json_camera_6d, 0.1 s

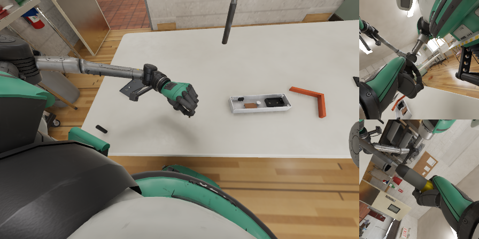R 53 -295 140, -49 -71 50, -86 49 -14, 0, tips 36 65 102, 20 36 70, 5 35 69, -9 32 64, -22 31 60. L 42 -12 399, 63 72 28, -40 0 92, 0, tips 18 -40 106, 19 -52 108, 7 -44 70, -10 -41 62, -22 -39 57. Base. Head 26 54. Camera 499, -6 -48 -88
{"right": {"position": [0.053, -0.295, 0.140], "rotation": [0.141, 0.501, 0.854, -0.860, 0.490, -0.145], "gripper": 0.000, "thumb": [0.036, 0.065, 0.102], "index": [0.020, 0.036, 0.070], "middle": [0.005, 0.035, 0.069], "ring": [-0.009, 0.032, 0.064], "little": [-0.022, 0.031, 0.060]}, "left": {"position": [0.042, -0.012, 0.399], "rotation": [-0.667, 0.689, -0.284, -0.396, -0.005, 0.918], "gripper": 0.000, "thumb": [0.018, -0.040, 0.106], "index": [0.019, -0.052, 0.108], "middle": [0.007, -0.044, 0.070], "ring": [-0.010, -0.041, 0.062], "little": [-0.022, -0.039, 0.057]}, "base": [0.000, 0.000, 0.000], "head": [0.446, 0.941]}

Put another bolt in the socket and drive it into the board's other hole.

{"right": {"position": [0.053, -0.295, 0.139], "rotation": [0.144, 0.505, 0.851, -0.860, 0.490, -0.145], "gripper": 0.000, "thumb": [0.034, 0.073, 0.097], "index": [0.022, 0.043, 0.056], "middle": [0.005, 0.043, 0.058], "ring": [-0.010, 0.041, 0.054], "little": [-0.022, 0.040, 0.049]}, "left": {"position": [0.055, -0.017, 0.388], "rotation": [-0.606, 0.675, -0.421, -0.441, 0.156, 0.884], "gripper": 0.000, "thumb": [0.018, -0.041, 0.106], "index": [0.019, -0.051, 0.107], "middle": [0.007, -0.044, 0.070], "ring": [-0.010, -0.041, 0.063], "little": [-0.021, -0.039, 0.057]}, "base": [0.000, 0.000, 0.000], "head": [0.445, 0.941]}
